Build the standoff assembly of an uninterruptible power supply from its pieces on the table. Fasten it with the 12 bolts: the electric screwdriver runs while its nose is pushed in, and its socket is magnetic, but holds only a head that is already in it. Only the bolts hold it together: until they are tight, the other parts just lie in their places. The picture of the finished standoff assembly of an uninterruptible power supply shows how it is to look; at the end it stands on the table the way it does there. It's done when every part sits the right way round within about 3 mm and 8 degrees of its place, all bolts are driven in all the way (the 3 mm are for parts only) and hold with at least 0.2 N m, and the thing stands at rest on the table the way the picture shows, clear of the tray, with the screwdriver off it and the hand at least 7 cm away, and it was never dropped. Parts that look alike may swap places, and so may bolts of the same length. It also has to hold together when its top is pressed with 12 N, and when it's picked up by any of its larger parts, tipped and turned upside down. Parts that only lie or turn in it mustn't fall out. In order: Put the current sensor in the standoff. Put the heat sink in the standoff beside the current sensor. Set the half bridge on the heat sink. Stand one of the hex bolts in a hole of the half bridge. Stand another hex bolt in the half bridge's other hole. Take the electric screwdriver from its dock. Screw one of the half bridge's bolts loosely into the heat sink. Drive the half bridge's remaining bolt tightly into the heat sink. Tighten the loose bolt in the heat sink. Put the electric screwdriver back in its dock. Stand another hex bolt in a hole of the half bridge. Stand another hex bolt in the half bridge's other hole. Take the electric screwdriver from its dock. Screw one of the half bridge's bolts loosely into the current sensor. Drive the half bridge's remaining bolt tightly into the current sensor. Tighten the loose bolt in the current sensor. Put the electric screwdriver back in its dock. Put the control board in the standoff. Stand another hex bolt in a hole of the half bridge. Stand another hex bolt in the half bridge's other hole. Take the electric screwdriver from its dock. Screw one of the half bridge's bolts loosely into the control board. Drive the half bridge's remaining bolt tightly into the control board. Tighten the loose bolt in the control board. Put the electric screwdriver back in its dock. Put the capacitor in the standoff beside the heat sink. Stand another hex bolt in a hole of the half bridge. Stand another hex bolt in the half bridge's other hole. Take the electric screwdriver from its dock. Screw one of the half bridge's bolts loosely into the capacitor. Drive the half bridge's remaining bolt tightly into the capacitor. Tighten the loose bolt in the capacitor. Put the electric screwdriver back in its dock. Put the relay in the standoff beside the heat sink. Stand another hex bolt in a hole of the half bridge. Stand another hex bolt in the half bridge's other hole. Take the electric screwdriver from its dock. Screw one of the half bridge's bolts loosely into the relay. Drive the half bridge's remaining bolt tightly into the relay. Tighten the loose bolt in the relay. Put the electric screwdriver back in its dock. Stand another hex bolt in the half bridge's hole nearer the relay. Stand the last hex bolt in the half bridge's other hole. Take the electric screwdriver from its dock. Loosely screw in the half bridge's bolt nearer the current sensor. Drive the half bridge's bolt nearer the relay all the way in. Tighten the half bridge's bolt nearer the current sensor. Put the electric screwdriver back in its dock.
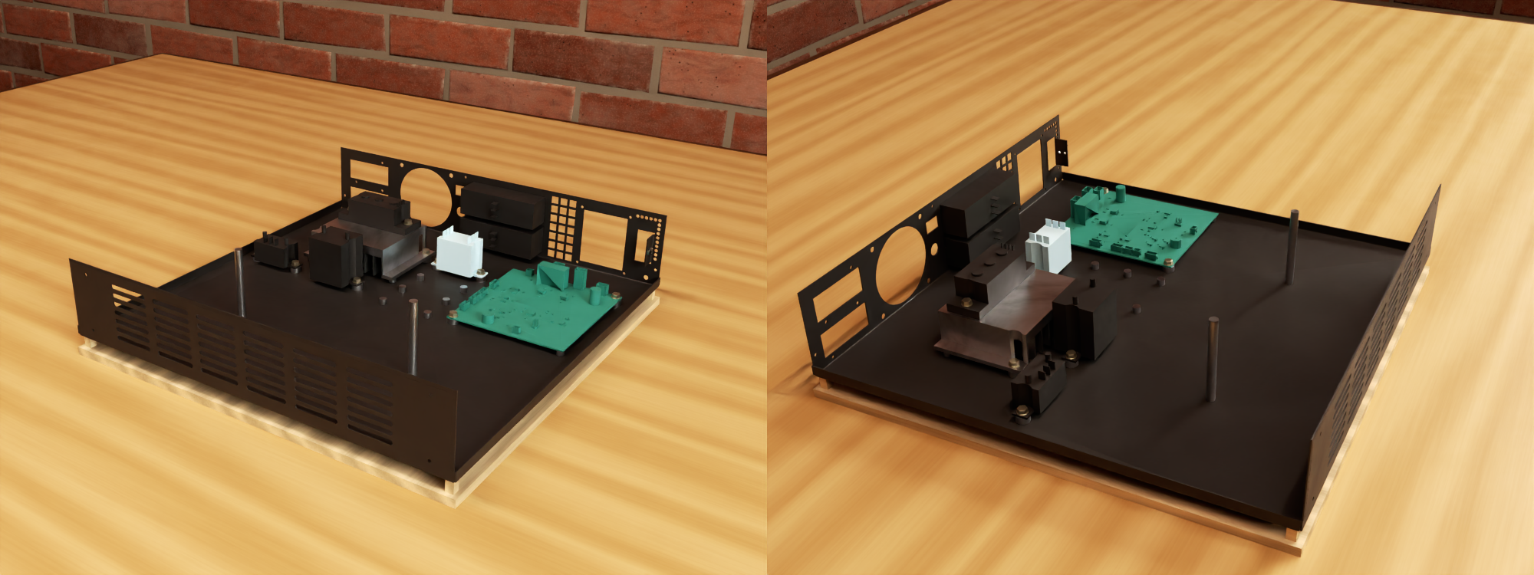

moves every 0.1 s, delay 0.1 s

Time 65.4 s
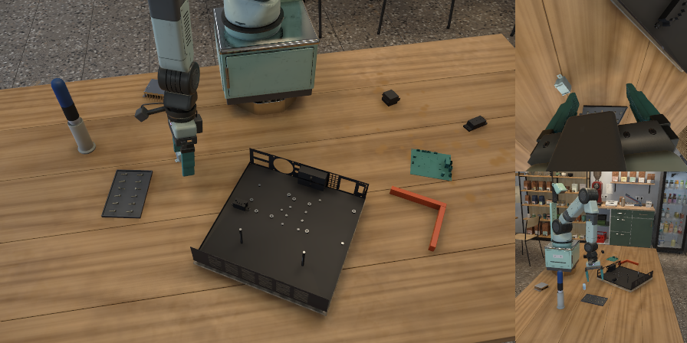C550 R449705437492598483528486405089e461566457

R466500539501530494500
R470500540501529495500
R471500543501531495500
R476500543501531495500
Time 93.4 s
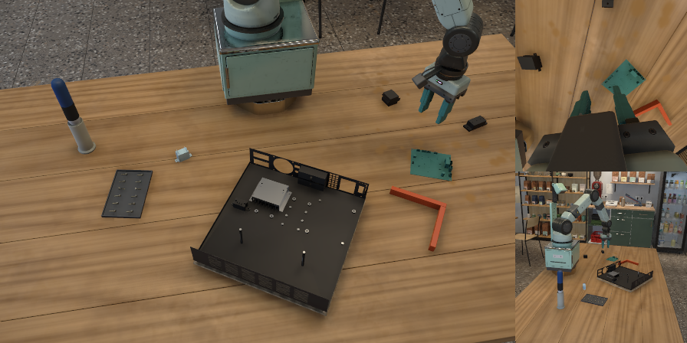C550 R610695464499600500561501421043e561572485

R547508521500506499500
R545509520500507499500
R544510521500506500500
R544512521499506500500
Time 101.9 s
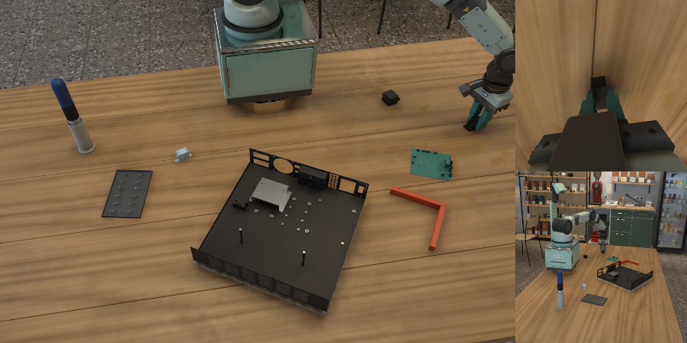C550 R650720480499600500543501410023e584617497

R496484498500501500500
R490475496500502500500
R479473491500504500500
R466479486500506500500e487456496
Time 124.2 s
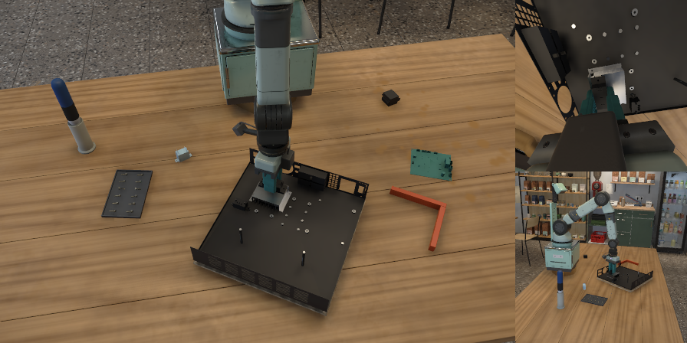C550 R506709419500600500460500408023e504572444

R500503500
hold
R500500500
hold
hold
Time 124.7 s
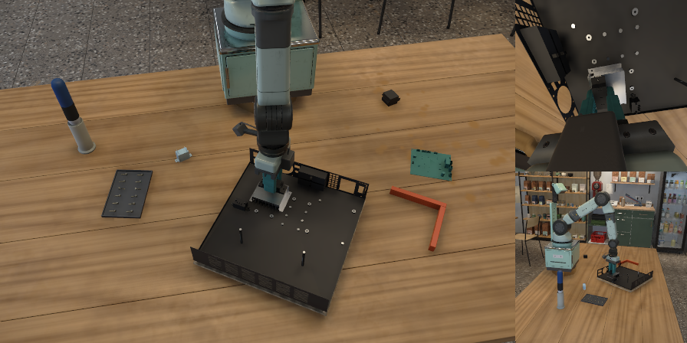C550 R506709419500600500461500408023e504572444

hold
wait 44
R501501500
R501502500
hold
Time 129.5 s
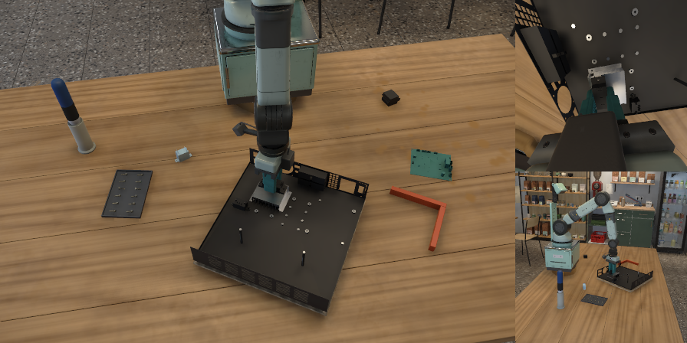C550 R506709419500600500461500408023e504572444

R501503500
R501504500
R500500500
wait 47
R500500500500500500515
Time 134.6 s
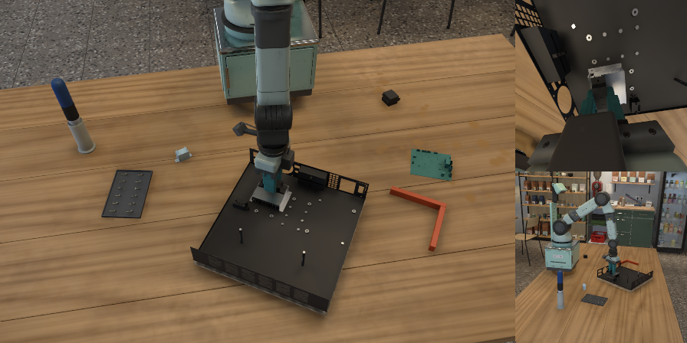C550 R506709419500600500461500408023e504572444

R500500500500500500511
hold
hold
hold
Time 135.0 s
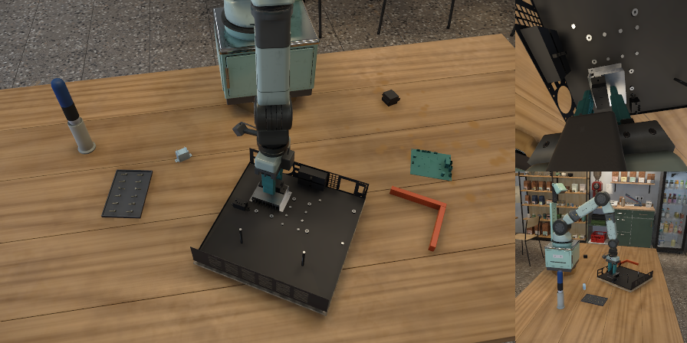C550 R506709419500600500461500408034e504572444

R500497501
R500493501
R496485500500503499500
R489478501500508499493
R476482502500518499500
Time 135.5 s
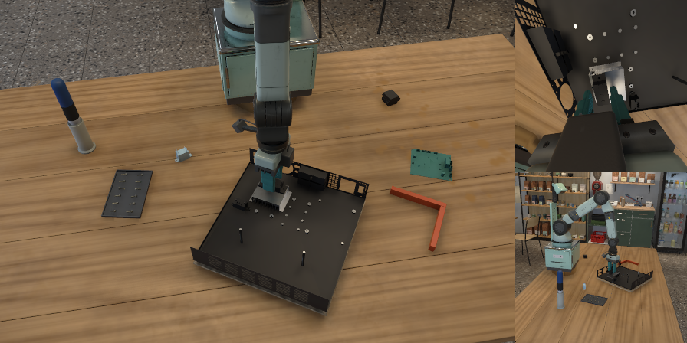C550 R505706420501600500459500409034e503570446

R463493504500529498500
R457501503501534497500
R455504503501535497493
R455504503502535497500
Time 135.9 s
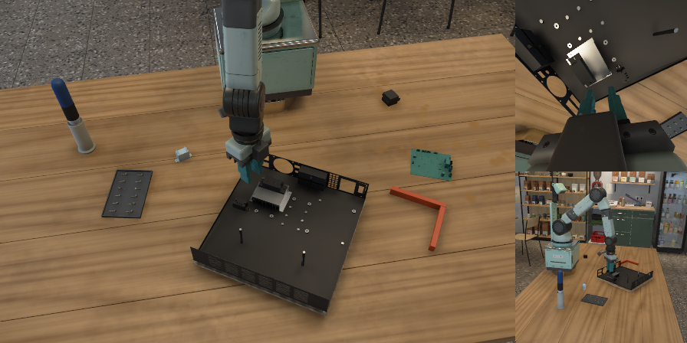C550 R491701421504600499428502431027e491566448

R456504503502534497492
R455504504502535497500
R457504504503534497500
R455503504503534497500
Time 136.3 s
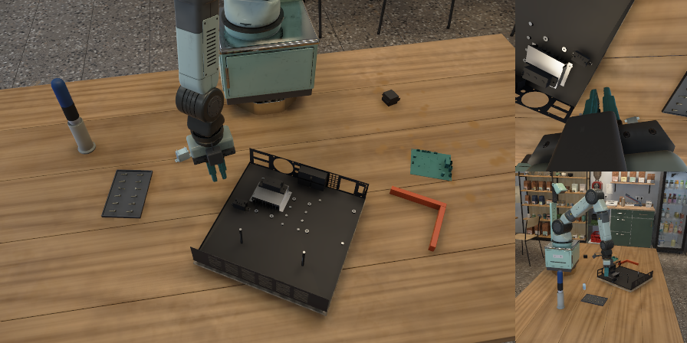C550 R472703422508600499403508477012e476568449

R456503504503534497500
R456504504504534498500
R456504504504534498500e485512497
R456504503504534497500
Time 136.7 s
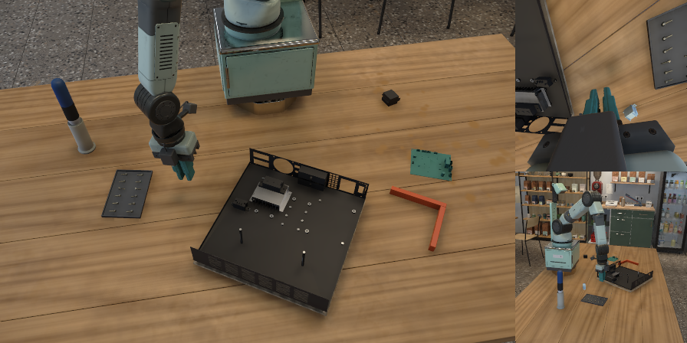C550 R452705424512599500405511530012e465571450

R455504503504534497500
R456504504505534497500
R455505504506534497500
R456505504506534498500
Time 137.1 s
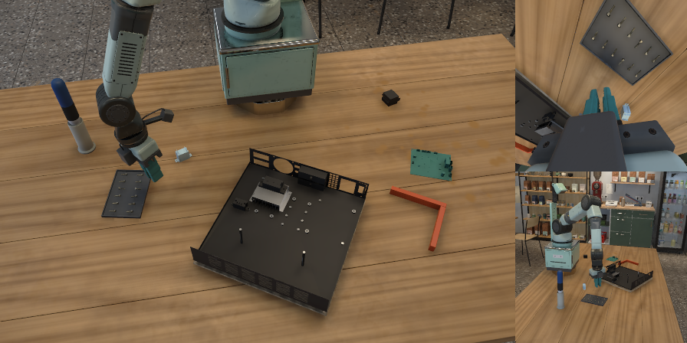C550 R432706425516599499434511574012e458578448

R456504504506534498500
R460503503505531498500
R463503504505528498500
R472503503504521498500
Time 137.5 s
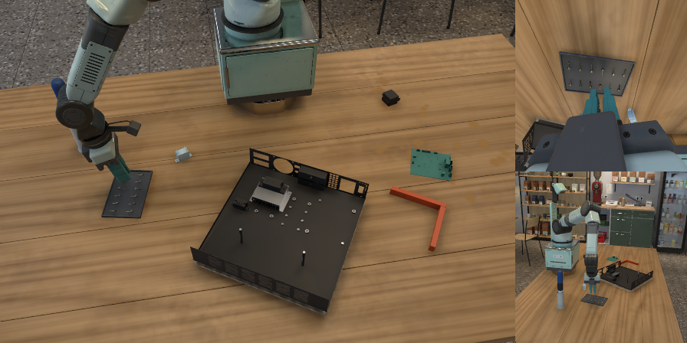C550 R413708427519598499480505598012e450588447

R480502502503516499500
R489501501502509500500
hold
R499501500
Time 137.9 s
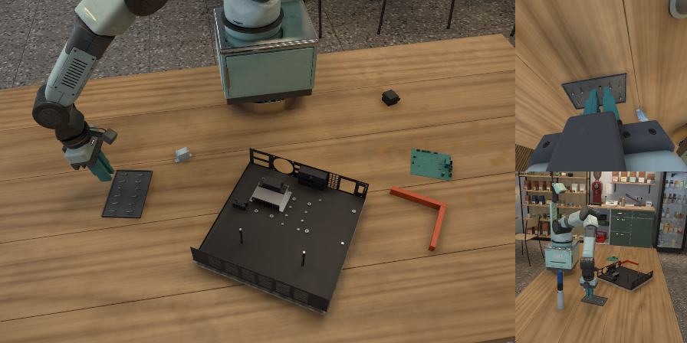C550 R404709428521598499504500600012e446594446

hold
hold
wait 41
R501500500499500504500
R502500501499499510500
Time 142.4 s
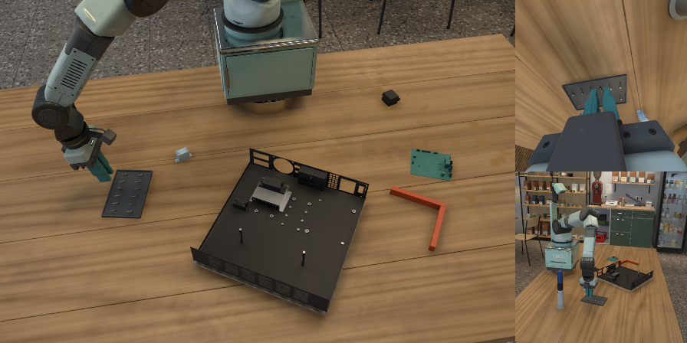C550 R404709428521598499504500600012e446594446

R503500502499498518500
R503500504498497526500
R504500504498497531500
R504498505499497532500
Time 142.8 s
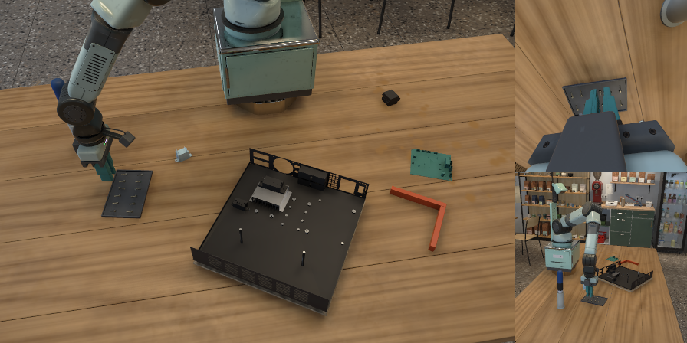C550 R405710429495600497501503600012e455586445

R505497506500497532500
R505496506501497533500
R506496505501497532500
R506497503500497529500
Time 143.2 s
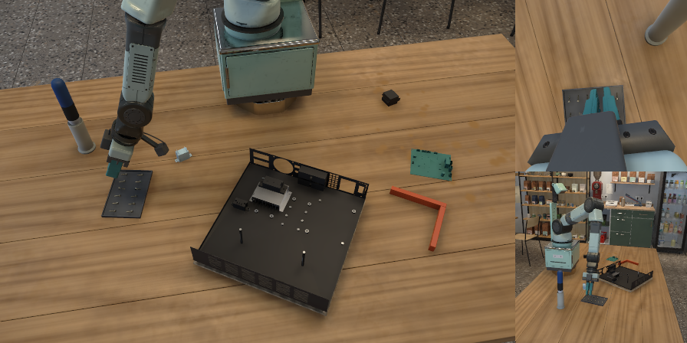C550 R407709431449586495495503600012e462581444

R504502502500498522500e519527480
R502508501500499514500
R500508501500499507500
hold
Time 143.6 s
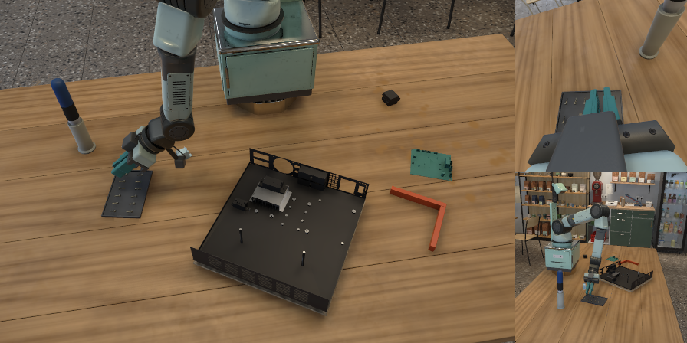C550 R409710432424565493491500600012e470592436

R500500500
hold
hold
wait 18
R500502500
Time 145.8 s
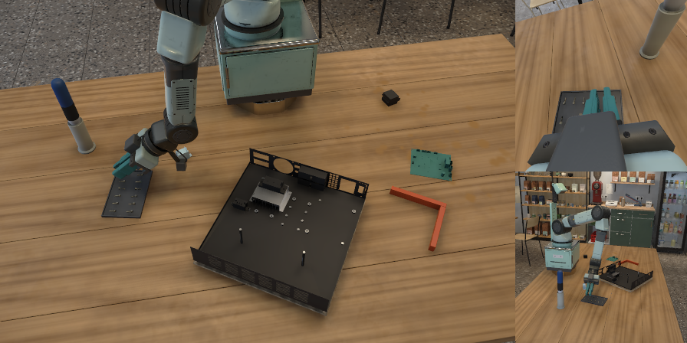C550 R409710433423564493491500600012e470593435

R500504500
R500505500
R501505500500501500500
R501505500
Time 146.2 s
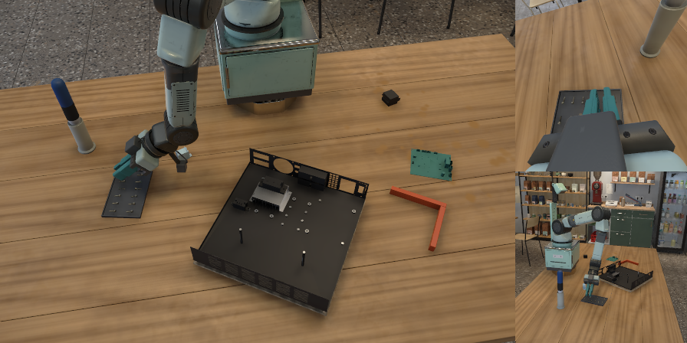C550 R409712433423564493491500600012e470595435

R500505500
R500505500
R500505500
R500505500
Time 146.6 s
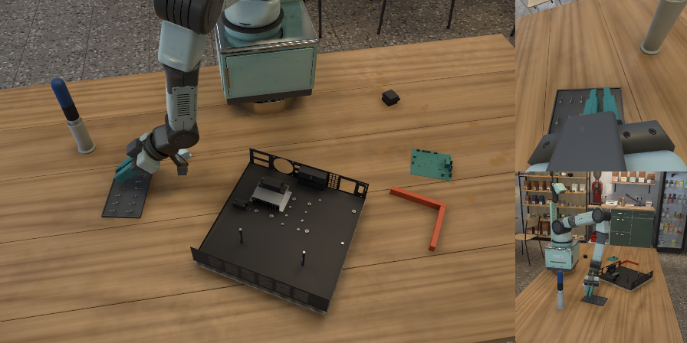C550 R409714433423564494492500600012e470597434

R500505501
R500506500
R500506500
R500505500
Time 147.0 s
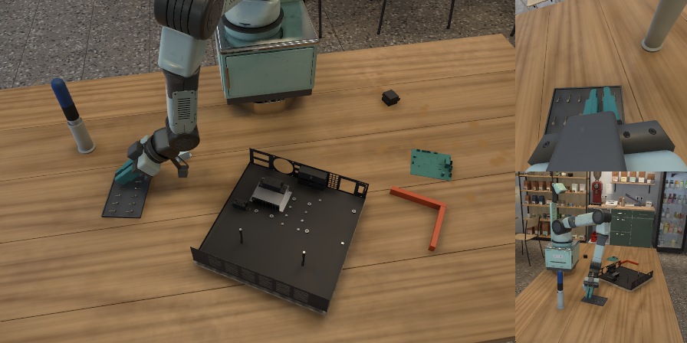C550 R409717433423564494492500600012e470599433

R500506500
hold
R500500500
hold
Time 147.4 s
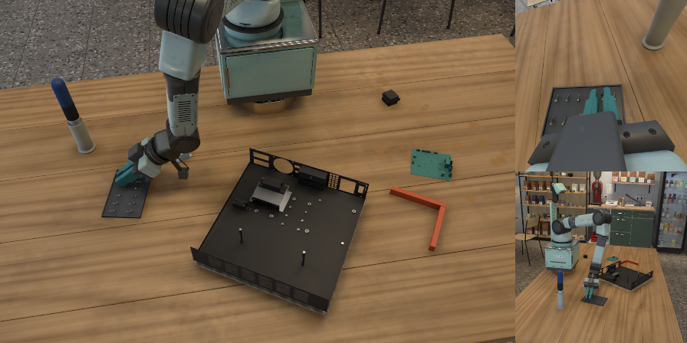C550 R409718433423563494492500600012e470601433

R500500500
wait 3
R500500500500500500497
hold
hold
R500500500500500500497
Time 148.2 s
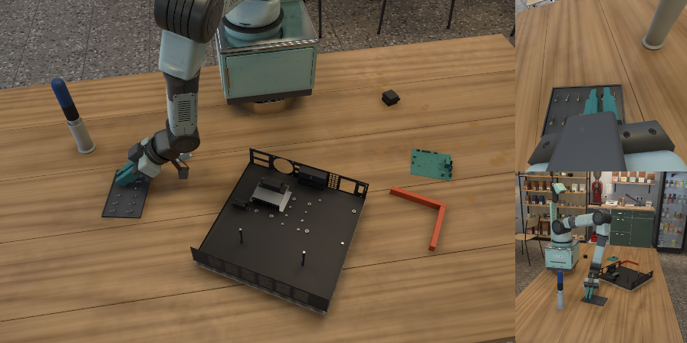C550 R409718433423564494492500600007e470601433

hold
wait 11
R500499500
R500494500
R503487500501499499500
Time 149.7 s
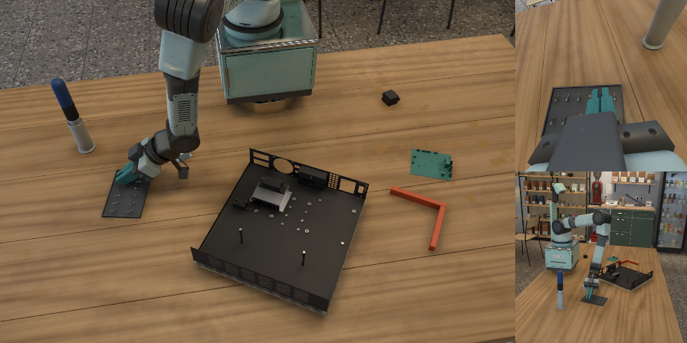C550 R409718433423564494492500600006e470600433

R512479498506495494500
R522476496512490487500
R531482496516486481500
R538489495518482478500
